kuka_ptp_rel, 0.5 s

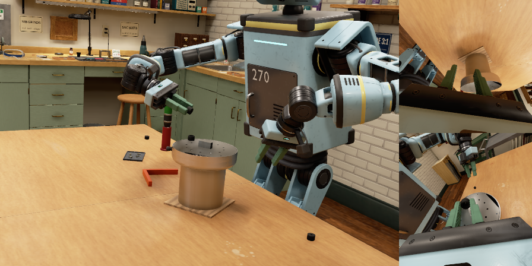R joints 82 25 -82 76 -34 71 -69, 427 16 303, -50 80 -33, 86 41 -30, 21. L joints 62 82 -69 124 -77 60 -76, 317 289 212, -1 -52 -85, 95 -28 16, 40. Torso joints 508. Base. Camera 1149 1226 572, -53 -82 -24, -85 52 8

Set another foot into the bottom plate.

R: PTP_REL {A1 9.13, A2 -8.71, A3 -4.98, A4 -4.17, A5 -16.63, A6 6.24, A7 -19.36}
R: GRIP(0.0)
L: PTP_REL {A1 -7.56, A2 7.15, A3 -6.34, A4 6.65, A5 -25.67, A6 0.12, A7 1.67}
